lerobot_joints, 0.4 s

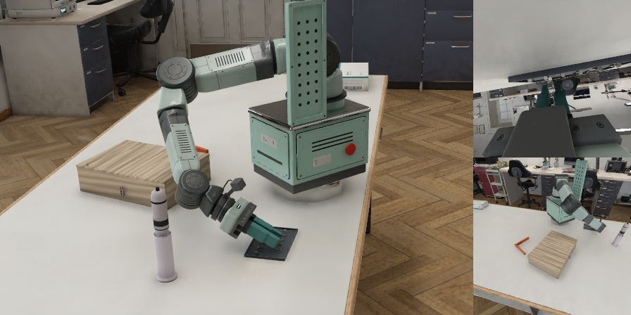R joints -61 94 53 100 -19 47 67, -240 275 34, -67 -57 -47, 65 -76 0, 13. Camera -1368 1002 772, 81 -46 -37, -51 -86 -5
{"j1.pos": -60.8, "j2.pos": 93.8, "j3.pos": 53.1, "j4.pos": 99.6, "j5.pos": -18.8, "j6.pos": 46.7, "j7.pos": 66.5, "grip.pos": 14}

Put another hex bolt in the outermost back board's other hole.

{"j1.pos": -61.2, "j2.pos": 95.1, "j3.pos": 52.4, "j4.pos": 98.2, "j5.pos": -19.1, "j6.pos": 46.8, "j7.pos": 65.6, "grip.pos": 14}
